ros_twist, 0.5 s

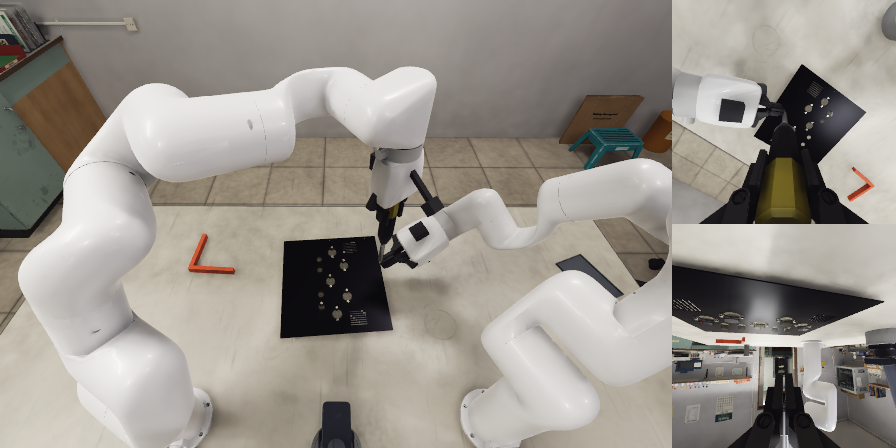R 400 -135 119, -30 83 -46, -94 -34 0, 2. L 388 -111 317, 0 -1 -100, -62 78 -1, 33. Camera -82 0 806, 66 0 -75, 0 -100 0

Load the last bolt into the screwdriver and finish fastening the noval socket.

right_twist: {linear: {x: -0.004, y: 0.000, z: 0.005}, angular: {x: 0.00, y: 0.00, z: 0.00}}
right_gripper: {position: 0.000}
left_twist: {linear: {x: 0.000, y: 0.000, z: 0.000}, angular: {x: 0.00, y: 0.00, z: 0.00}}
left_gripper: {position: 0.000}
